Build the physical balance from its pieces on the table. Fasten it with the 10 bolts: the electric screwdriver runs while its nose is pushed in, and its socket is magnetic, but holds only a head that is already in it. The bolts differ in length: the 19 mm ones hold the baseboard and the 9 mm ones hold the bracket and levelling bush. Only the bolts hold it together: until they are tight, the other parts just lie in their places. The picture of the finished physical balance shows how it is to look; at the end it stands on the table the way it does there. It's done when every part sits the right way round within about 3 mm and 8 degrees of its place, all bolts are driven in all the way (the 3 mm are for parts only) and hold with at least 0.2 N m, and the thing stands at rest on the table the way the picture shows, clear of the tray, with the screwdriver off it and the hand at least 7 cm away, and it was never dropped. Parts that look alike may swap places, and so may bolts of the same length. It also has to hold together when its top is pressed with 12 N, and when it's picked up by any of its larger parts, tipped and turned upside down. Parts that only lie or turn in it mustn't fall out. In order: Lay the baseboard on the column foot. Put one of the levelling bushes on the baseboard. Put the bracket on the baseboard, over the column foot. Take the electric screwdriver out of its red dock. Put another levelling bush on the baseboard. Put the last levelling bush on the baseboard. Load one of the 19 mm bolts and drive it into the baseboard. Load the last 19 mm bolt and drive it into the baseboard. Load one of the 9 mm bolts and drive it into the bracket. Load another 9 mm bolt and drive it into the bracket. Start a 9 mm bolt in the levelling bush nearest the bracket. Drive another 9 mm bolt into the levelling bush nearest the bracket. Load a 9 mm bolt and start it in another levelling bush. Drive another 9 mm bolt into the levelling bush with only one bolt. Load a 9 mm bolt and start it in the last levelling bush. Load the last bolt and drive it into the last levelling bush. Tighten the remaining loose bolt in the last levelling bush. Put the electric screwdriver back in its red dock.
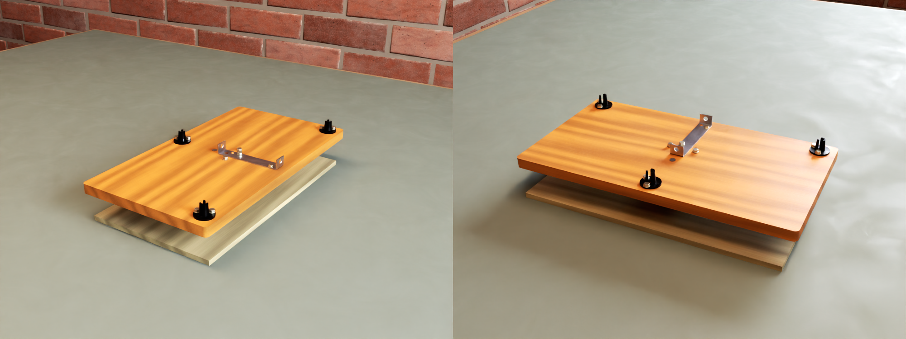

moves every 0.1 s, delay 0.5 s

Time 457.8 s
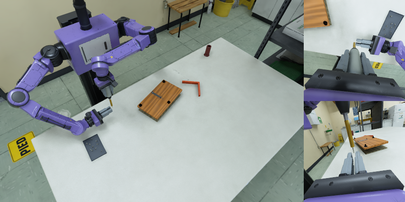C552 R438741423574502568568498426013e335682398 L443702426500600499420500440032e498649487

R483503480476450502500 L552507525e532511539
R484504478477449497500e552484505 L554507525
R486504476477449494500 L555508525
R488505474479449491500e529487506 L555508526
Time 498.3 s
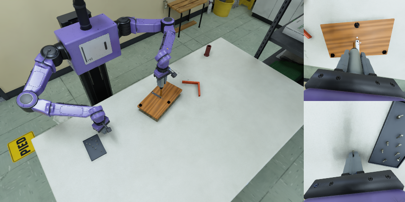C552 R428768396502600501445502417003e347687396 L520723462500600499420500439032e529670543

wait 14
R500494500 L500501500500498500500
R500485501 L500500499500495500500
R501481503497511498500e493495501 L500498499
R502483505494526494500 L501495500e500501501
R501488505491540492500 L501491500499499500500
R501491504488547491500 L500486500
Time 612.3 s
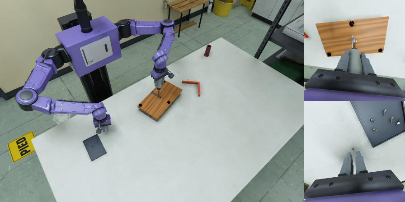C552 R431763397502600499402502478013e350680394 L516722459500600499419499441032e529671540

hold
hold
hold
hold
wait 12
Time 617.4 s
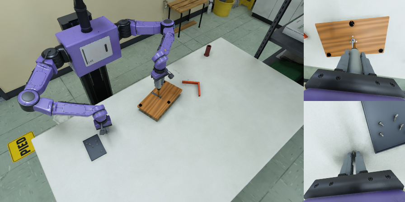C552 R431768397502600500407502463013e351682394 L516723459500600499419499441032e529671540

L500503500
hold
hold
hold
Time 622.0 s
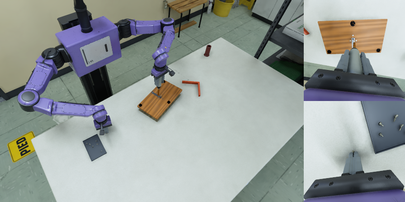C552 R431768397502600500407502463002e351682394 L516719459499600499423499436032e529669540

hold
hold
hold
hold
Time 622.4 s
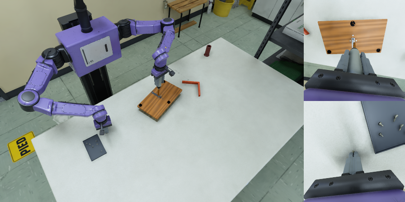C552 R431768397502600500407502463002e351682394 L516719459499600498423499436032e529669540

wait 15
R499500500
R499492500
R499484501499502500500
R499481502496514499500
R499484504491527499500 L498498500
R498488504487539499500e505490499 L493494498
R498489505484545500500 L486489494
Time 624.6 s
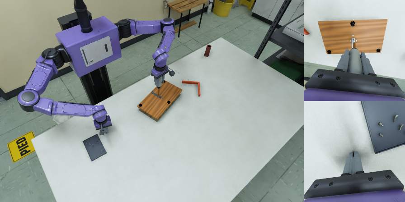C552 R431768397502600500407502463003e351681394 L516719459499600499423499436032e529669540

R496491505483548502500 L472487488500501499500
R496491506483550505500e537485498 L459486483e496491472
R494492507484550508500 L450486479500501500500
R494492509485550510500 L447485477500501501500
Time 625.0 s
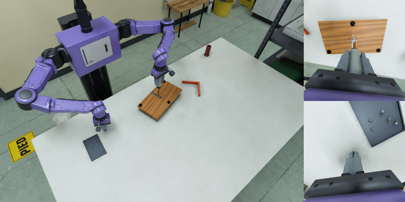C552 R431762398502600492401501483003e350678394 L516718459499600499423499436032e529669540

R493492511487550513500e553478508 L446485476
R493491513489550514500 L445485476500501500500
R493491514491550516500e548483514 L445485475499501500500e482485457
R493490515494550517500 L446485475499502500500
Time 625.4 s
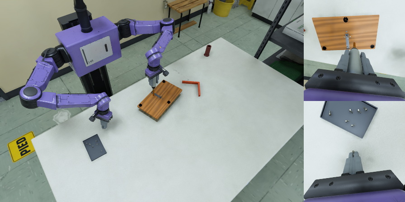C552 R429759398489596474409501542003e358673393 L505714455500600499422499437032e528666534

R494491517497550518500e535492514 L446486475
R496491519499550518500 L446486476
R498490520502550517500e519501509 L445486475500501500500e468488460
R500490520505550516500 L445486475
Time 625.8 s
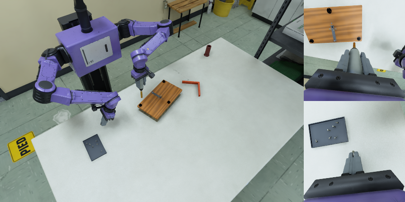C552 R426756402458587476451500587003e376666395 L485709446500600499422500438032e524660519

R501491520508550515500e501509499 L447486476499501500500
R504492519511550514500 L451486479
R507492518513550513500e483513490 L461489484499501501500
R510491517514550511500 L473492489
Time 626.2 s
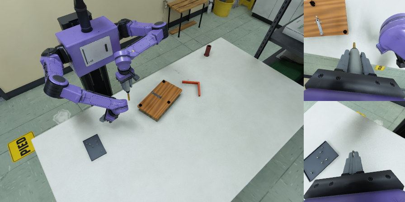C552 R422752409432572513520501598003e391662401 L463703436500600499421500439032e512653500

R512492516516550508500 L486495493
R514492515517550506500e453513484
R517492513518550503500
R518492511518550500500
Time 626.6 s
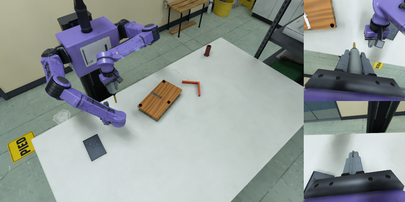C552 R423749416441558556568500573003e391664401 L447699429501600499420500440032e501650491

R519492509518550497500
R519493507517550495500
R518494504516548493500
R516494501513545492500
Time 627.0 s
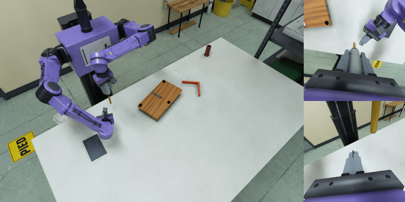C552 R429745424489536592599499512003e375669395 L442698426500600499420499440032e495649487

R513496499509536492500 L500499501
R509497498505526494500
R505499499503514496500
R502499500501506498500
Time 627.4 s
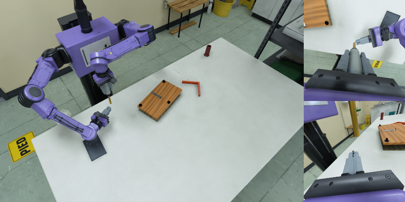C552 R437742428547515587588499452003e353673393 L442698426500600498420499440032e495649487

hold
hold
hold
hold
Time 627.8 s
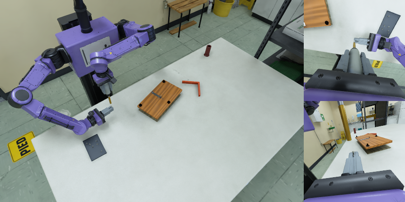C552 R442741427576503565565499424003e340678396 L442698426500600498420499440032e495649487

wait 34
L500501500
L500507499
L501513498
L501516498
L501514498
L500510499
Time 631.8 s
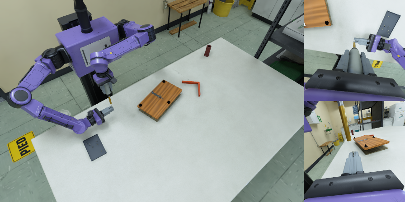C552 R442740427577502564564499423003e339679396 L442698426500600498420499440032e495649487

L500507500
L500506501
L501506500
R500499500500500500509 L501506500
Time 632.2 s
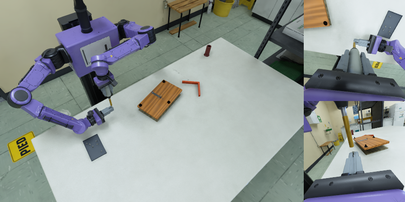C552 R442740427577503564564499423003e339679396 L442704425500600499420499440032e496652486

L500506500
L500505501
hold
R500497501 L501503501
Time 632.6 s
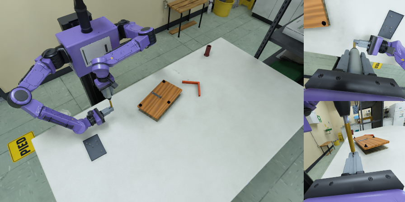C552 R442741427577503564564499423003e339679396 L442706425500600499420499440032e496653486

hold
L501503501
L501503502
hold
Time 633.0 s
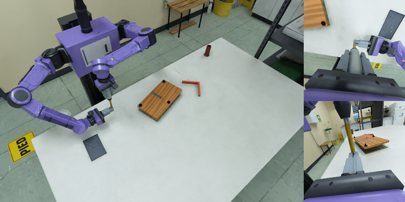C552 R442741427577503564564499423003e339678396 L442707425499600499420499440032e496653486

L500502501
L499502500
L499502499
hold
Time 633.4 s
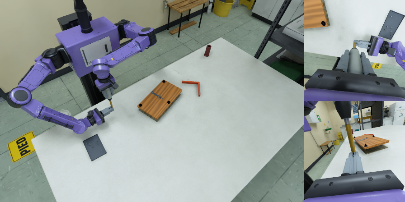C552 R442741427577504564564499423003e339678396 L442707425499600499420499440032e497653486

R500499501
R500498501 L501500501
R500499501 L501499501
L501498501
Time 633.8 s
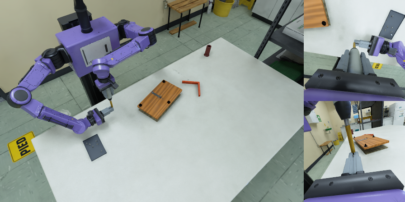C552 R442741427577503564564499423003e339678396 L443707425500600499420499440032e496653486

R500499501 L500498501
Le501503499
hold
hold
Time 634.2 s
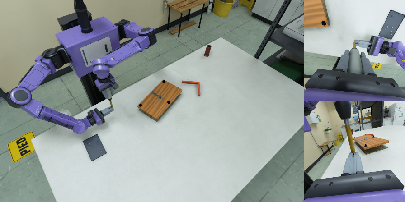C552 R442741427577503564564499423003e339679396 L443707425499600499420499440032e496653486

hold
hold
hold
hold
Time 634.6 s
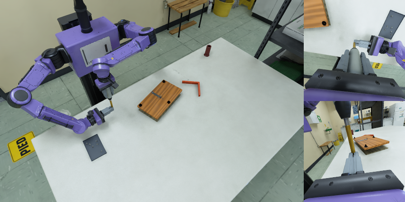C552 R442740427577503564564499423003e339678396 L443706426500600499420499440032e497653486

hold
hold
hold
hold
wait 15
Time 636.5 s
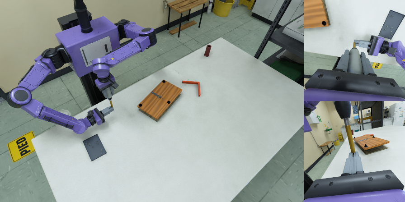C552 R442741427577503564564499423003e339678396 L443706426500600499420499440032e497654486

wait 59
R500500500500500500515
R500500500500500500507
R500500500500500500497
hold
R500500500500500500497
hold
R499500500500500500497
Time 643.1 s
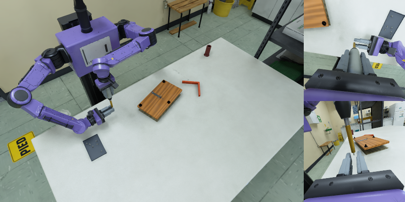C552 R442741427577503564564499423016e339678396 L443706426500600499420499440032e497654486

R493500496 L501493501
R487501491500499500503 L503487502
R482502487498490502500 L513488508
R481503487495478504500 L524495516
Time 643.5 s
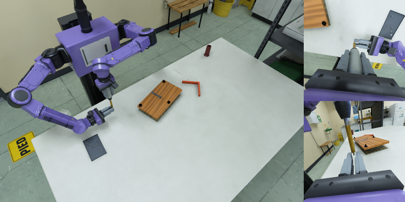C552 R442741427577503564564499423012e339678396 L443706426500600499420499440032e497654486

R482504490491465506500 L536502525
R483504493488455507500 L544506530e536507533
R483504494486450507500 L547508532
R483503492485449505500 L547509532
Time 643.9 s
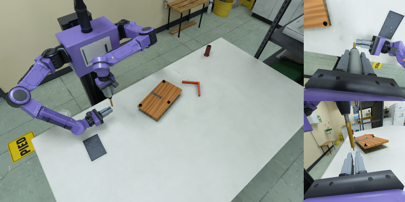C552 R438741424575503566567499425010e338678396 L444703426500600498420499440032e498652488

R482504490484448503500 L546509531e531511541
R482504488484448500500 L547509532
R483504485484448497500 L548508532
R485504483485448495500 L549508533e522514548
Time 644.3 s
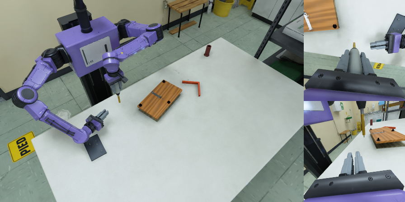C552 R431743421541515590591498459010e350674394 L456705435500600498420498440032e507652496

R486503481486448493500 L549508532
R487503479487448491500e525490511 L549508531
R489502477489448489500 L548507531
R490503477491448487500 L547508532
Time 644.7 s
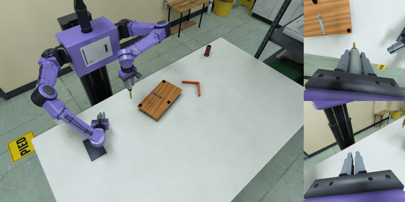C552 R423745416481534592598498521010e374672394 L473708446500600498420498440032e519657511

R493503477493448486500e490493496 L543509530
R495503478496448485500 L537511526e503514537
R497503478498449484500 L524513517
R498503478501449484500 L512516509
